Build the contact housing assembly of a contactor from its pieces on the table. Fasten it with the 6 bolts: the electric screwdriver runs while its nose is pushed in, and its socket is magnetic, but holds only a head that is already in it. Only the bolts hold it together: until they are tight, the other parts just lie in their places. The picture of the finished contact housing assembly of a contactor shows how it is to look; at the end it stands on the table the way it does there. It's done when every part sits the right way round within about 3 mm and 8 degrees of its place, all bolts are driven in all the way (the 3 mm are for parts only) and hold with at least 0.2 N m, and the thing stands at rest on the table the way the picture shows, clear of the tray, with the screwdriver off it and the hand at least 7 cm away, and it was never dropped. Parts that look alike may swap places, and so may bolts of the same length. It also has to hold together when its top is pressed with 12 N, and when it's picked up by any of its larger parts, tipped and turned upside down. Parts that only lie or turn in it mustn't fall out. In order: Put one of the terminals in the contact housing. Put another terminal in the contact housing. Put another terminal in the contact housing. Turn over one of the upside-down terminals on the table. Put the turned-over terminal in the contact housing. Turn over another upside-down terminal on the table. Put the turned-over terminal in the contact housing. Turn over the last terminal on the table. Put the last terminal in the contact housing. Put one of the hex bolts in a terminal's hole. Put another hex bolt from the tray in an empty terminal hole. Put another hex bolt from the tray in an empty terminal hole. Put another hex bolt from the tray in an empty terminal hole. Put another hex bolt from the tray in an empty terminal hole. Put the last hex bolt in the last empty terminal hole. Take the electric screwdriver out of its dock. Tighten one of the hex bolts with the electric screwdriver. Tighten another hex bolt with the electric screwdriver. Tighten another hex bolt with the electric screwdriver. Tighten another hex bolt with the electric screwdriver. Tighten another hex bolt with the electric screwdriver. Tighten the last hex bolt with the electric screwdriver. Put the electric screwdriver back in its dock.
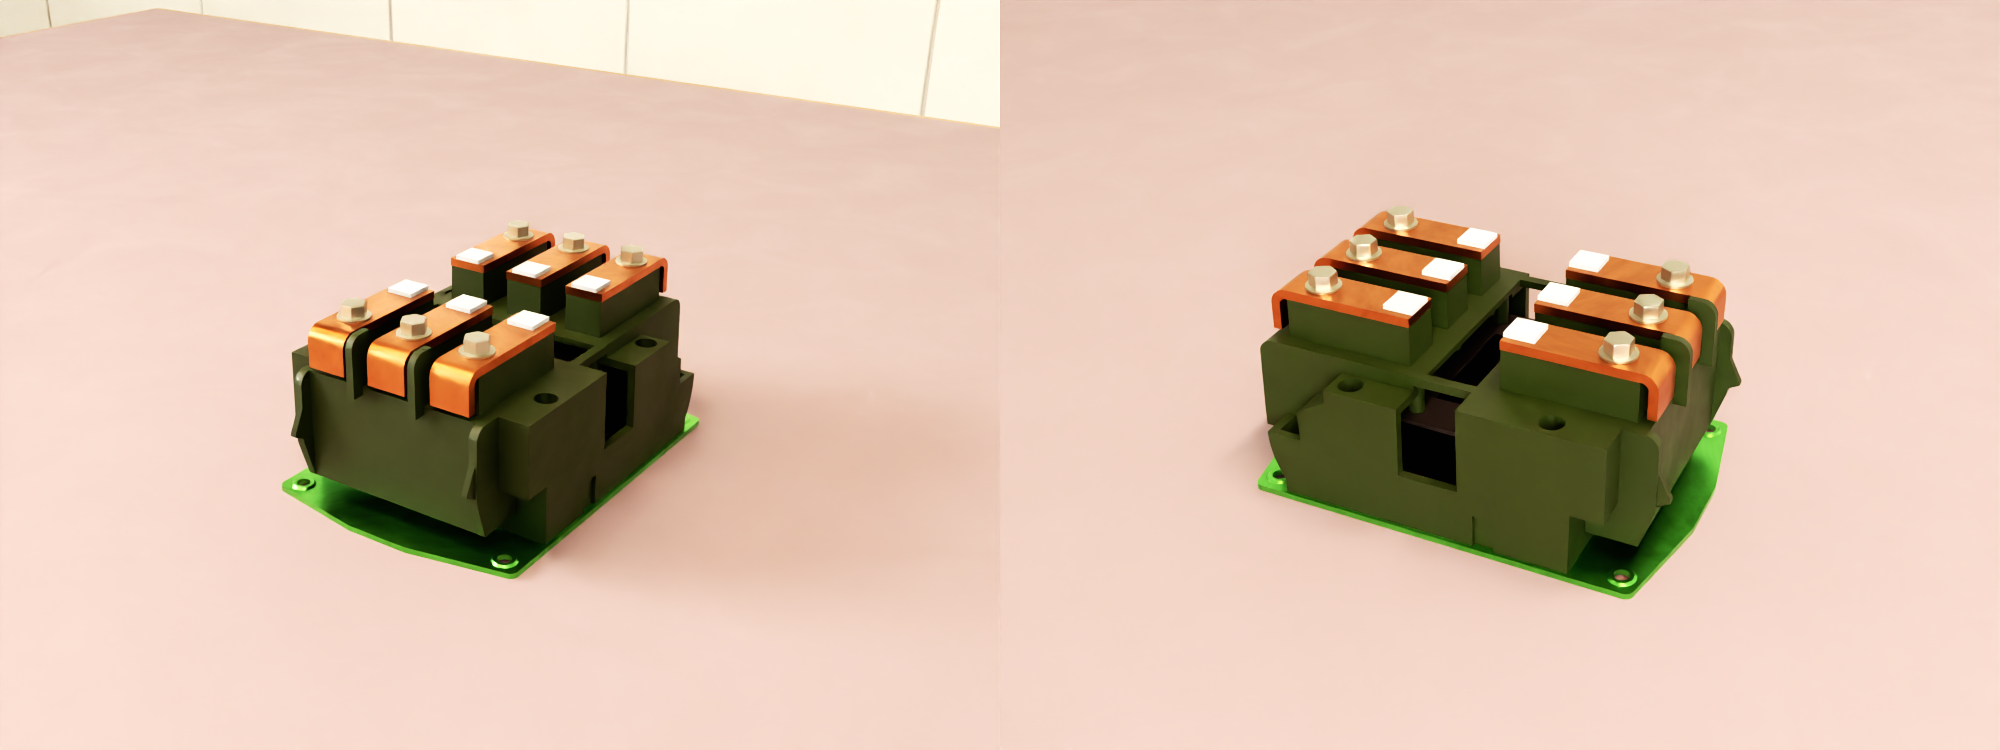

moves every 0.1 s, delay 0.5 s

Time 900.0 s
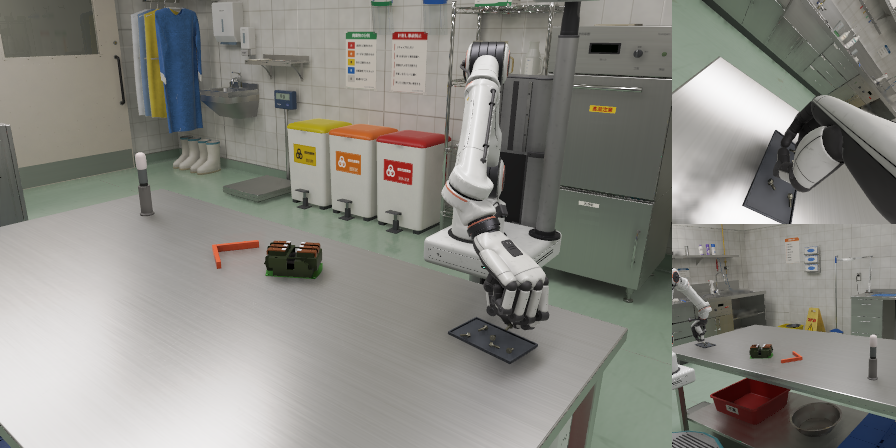C518 R590638506494600494564499423000t525555654i526578657m509562599r486558588l470556580e595517615

hold
hold
hold
hold
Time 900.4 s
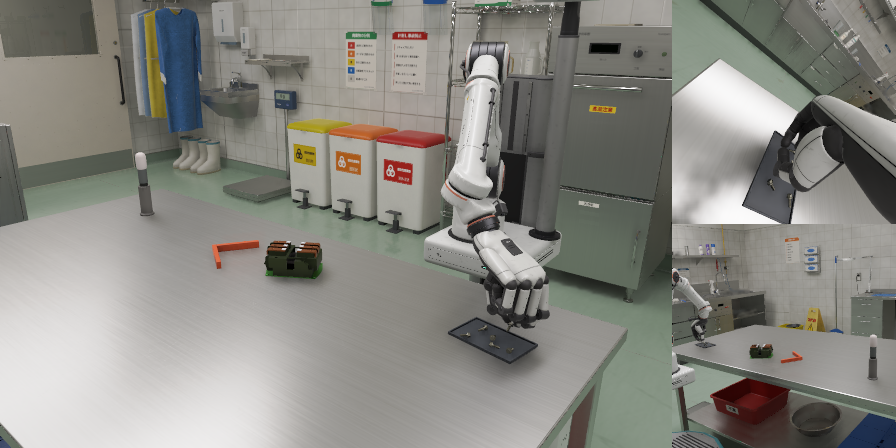C518 R590638506494600494564499423000t525555655i526578657m509562600r486558590l470556581e595517615

Rr500500501
hold
hold
hold
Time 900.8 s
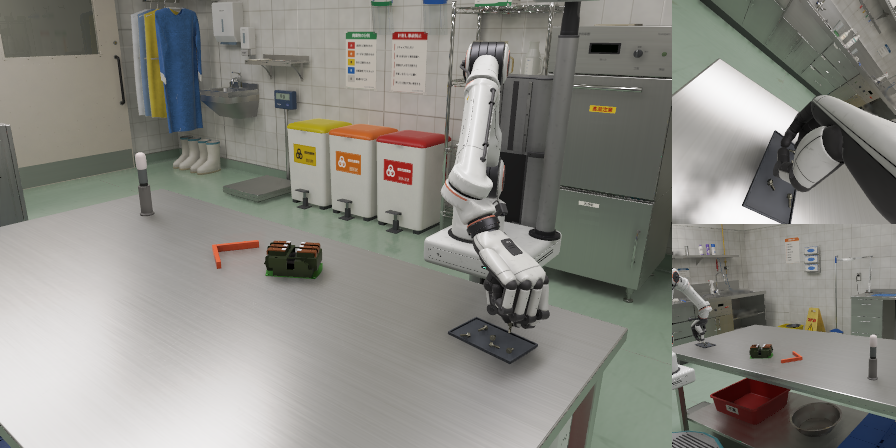C518 R590638506494600494564499423000t525555655i526578657m509562601r486558590l470556581e595517615

Rt500501499
hold
hold
hold
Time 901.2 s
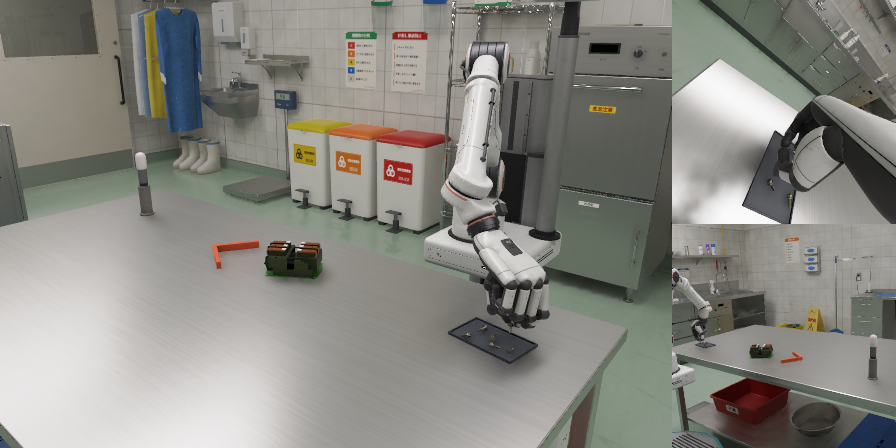C518 R590638506494600494564499423000t525555655i526578657m509562601r486558590l470556581e595517615

hold
hold
hold
hold
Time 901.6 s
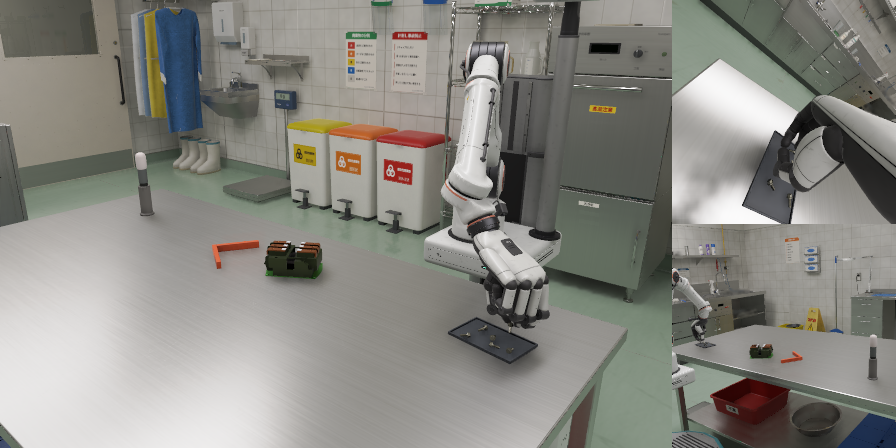C518 R590638506494600494564499423000t525555655i526578657m509562601r486558591l470556581e595517615

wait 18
R500497502
R499495502
R498493502r500500499
R497491503
R493487507500501500500
R487484511500502500500
R478482518500503499500
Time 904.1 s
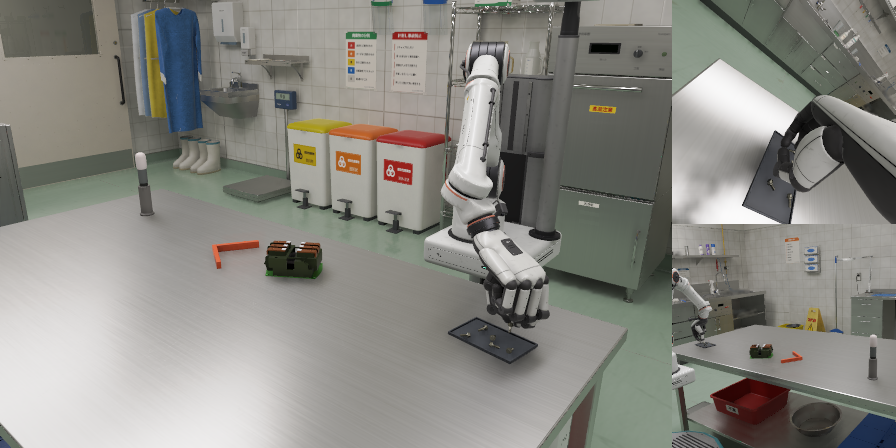C518 R590637506494600494564499423000t525555654i526578657m509562601r486558591l470556581e595517615

R469481525500504499500
R463482529500504500500
R461485530500504500500
R460487531501505500500
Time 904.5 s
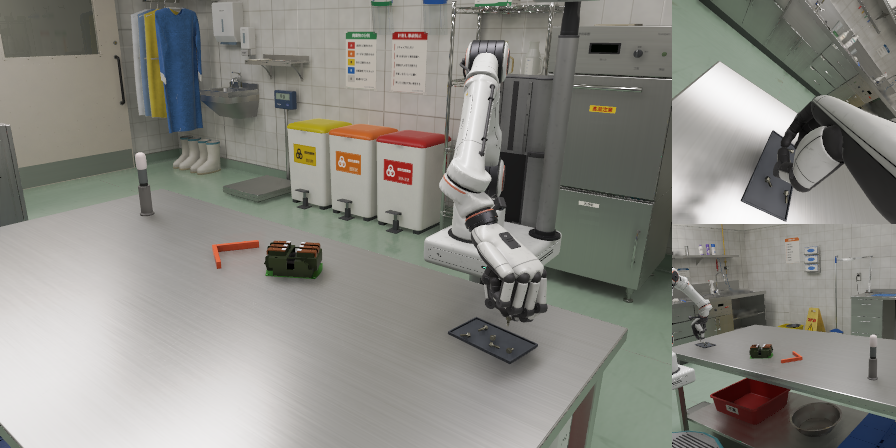C518 R588633508493600494564499423000t525555654i526578657m509562601r486558590l470556581e595515619

R458488533501505501500
R458490534501505501500
R457491534501505501500
R458492533501505500500
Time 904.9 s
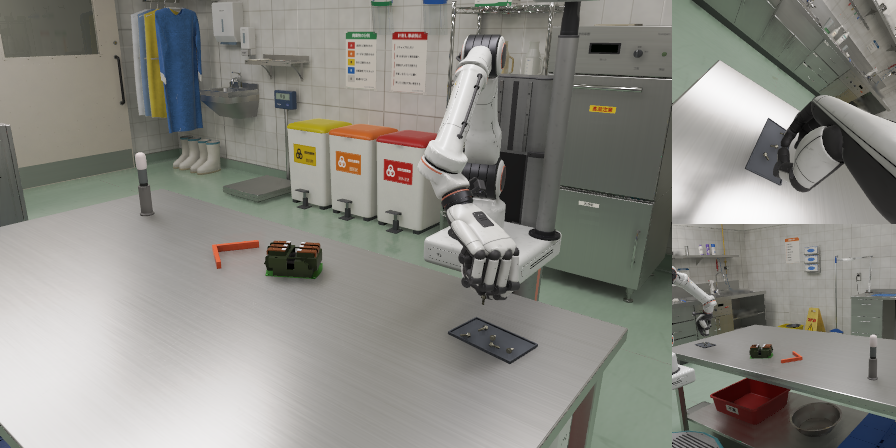C518 R574625518494600493559498419000t525555654i526578657m509562601r486558590l470556581e594512629

R459494533502505500500
R457494533502505501500
R458495533501505501500
R457496533501506501500
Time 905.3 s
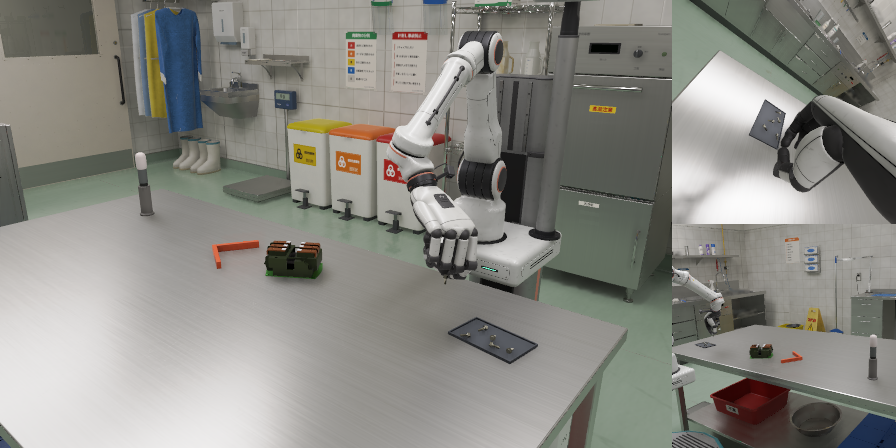C518 R556620531493599493553497415000t525555654i526578657m509562601r486558590l470556581e594511636

R456497534501506501500
R456498534501505501500
R458499534501505500500
R458499533501505500500
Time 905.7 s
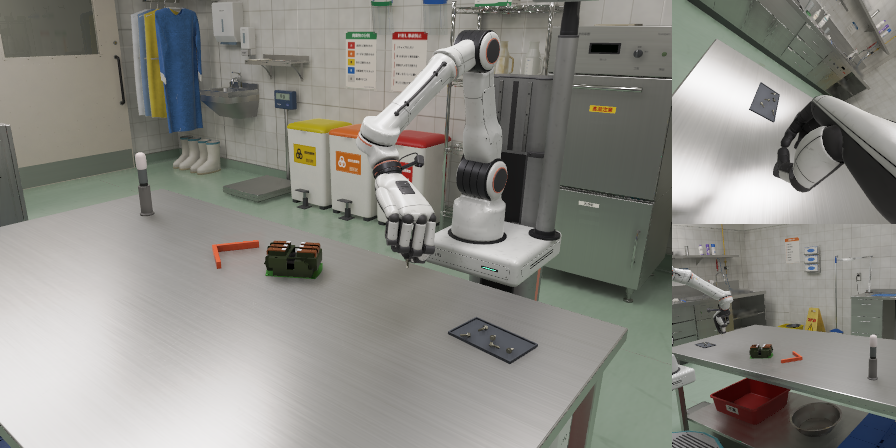C518 R538618545493600493546497411000t525555654i526578657m509562601r486558590l470556581e592511639

R457500533501505501500
R457502533502505501500
R456503533502505501500
R461505530501505501500
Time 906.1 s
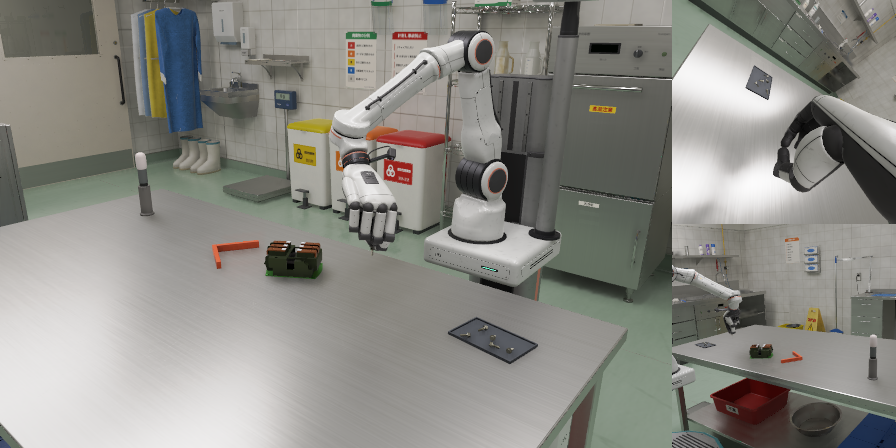C518 R519616559492599493539496408000t525555654i526578657m509562601r486558590l470556581e587512640

R467507526500505501500
R475508520
R483509513501502501500
R491509507
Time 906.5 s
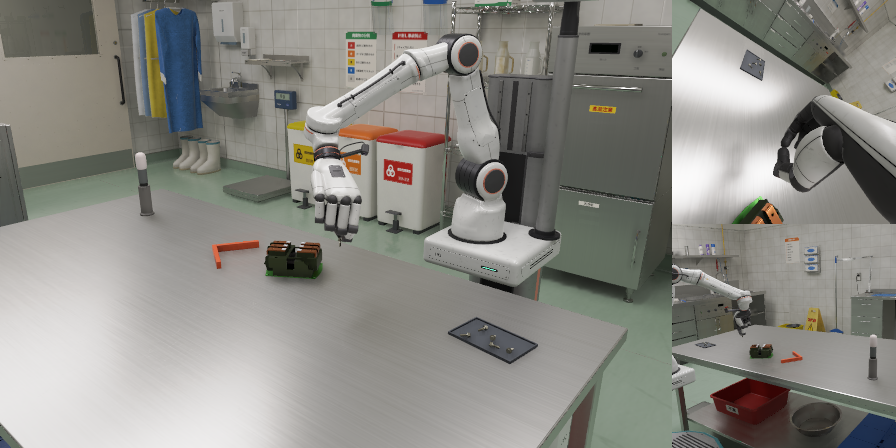C518 R503617572492599494533497405000t525555654i526578657m509562601r486558590l470556581e580513641

R496507504501501501500
R499504502
hold
hold
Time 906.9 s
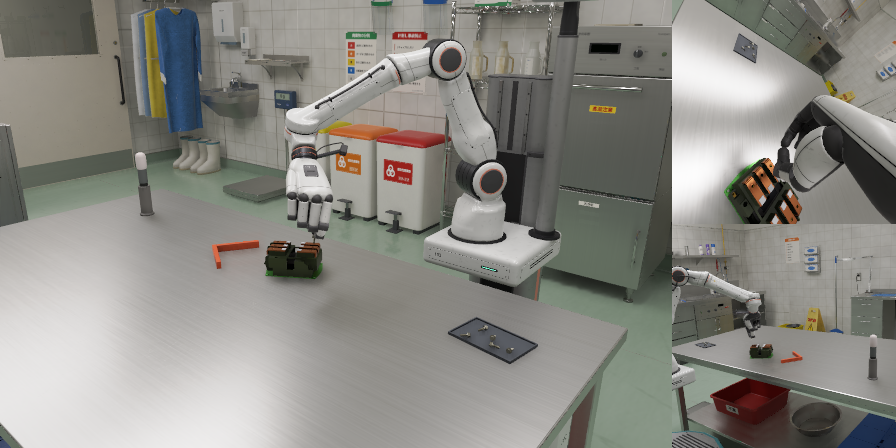C518 R488619583492599494527496404000t525555654i526578657m509562601r486558590l470556581e571516642

hold
hold
hold
hold
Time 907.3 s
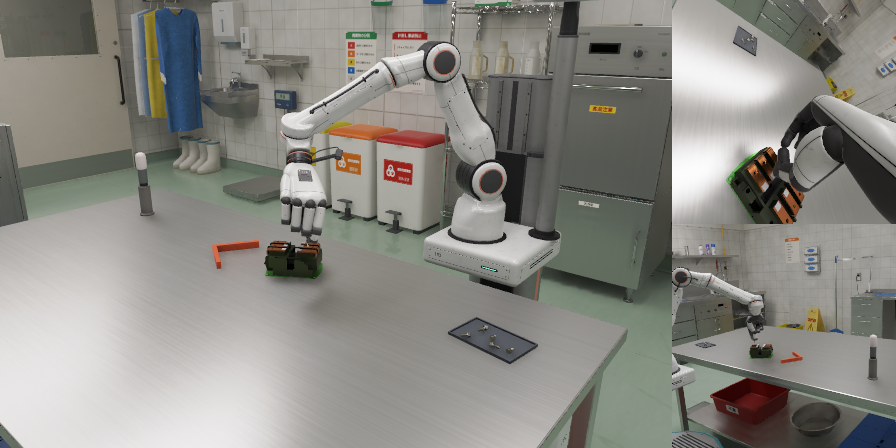C518 R485623585491600495525497403000t525555654i526578657m509562601r486558590l470556581e569518642

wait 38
R501500501500498500500
R501500502500493499500
R502499502499488499500
R502499503499483499500
R502500503500480498500
R501501503500478498500
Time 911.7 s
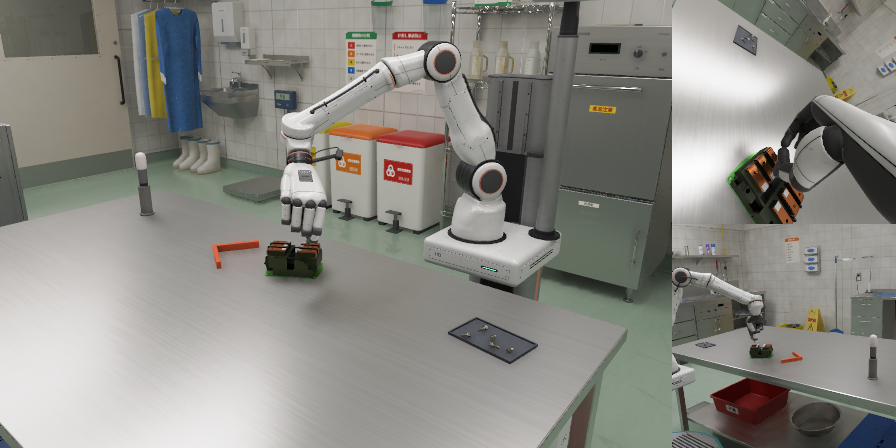C518 R485623585491599495525498403000t525555654i526578657m509562601r486558590l470556581e569517642

R502501502500477498500
R501501501500477498500
R501501501500476498500
R500501501500477499500
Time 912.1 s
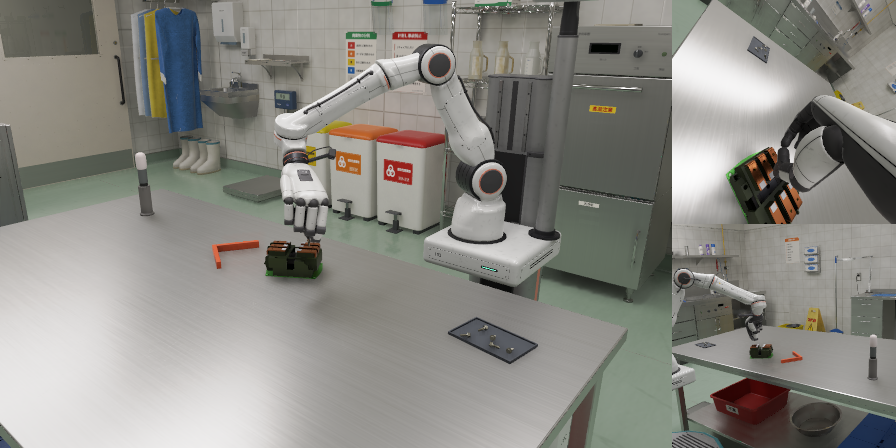C518 R486623586493599493545496411000t525555654i526578657m509562601r486558590l470556581e562521640

R500501500501477499500
R501501500501476500500
R501501500501477500500
R500501500501477500500
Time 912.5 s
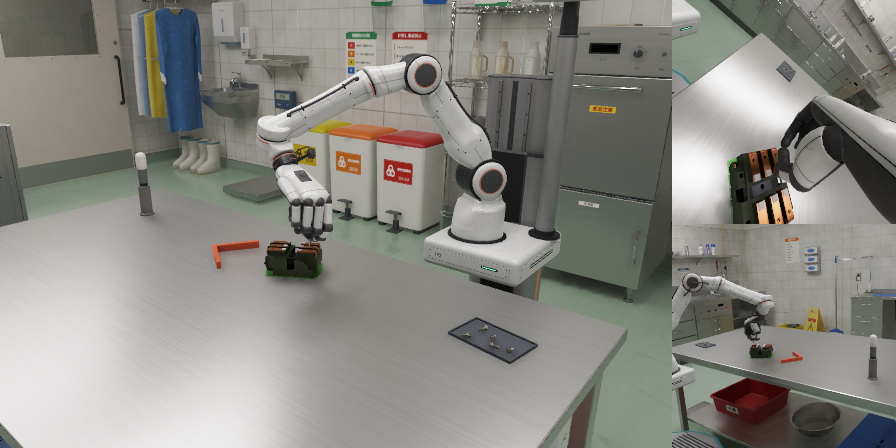C518 R486623586497600491569495428000t525555654i526578657m509562601r486558590l470556581e555526637

R500501500500477499500
R501501499501478499500
R501501500501480500500
R501501500501484500500
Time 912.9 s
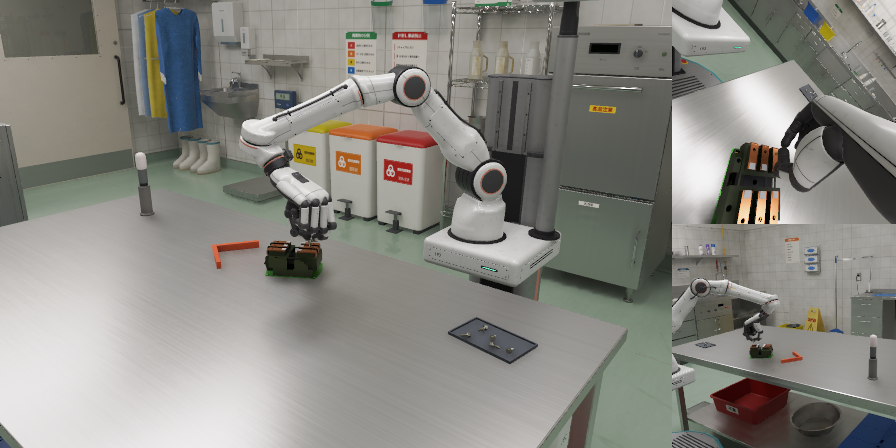C518 R486624586501600490590495458000t525555654i526578657m509562601r486558590l470556581e548533632

R501500500501489500500
R501500500500495500500
hold
hold
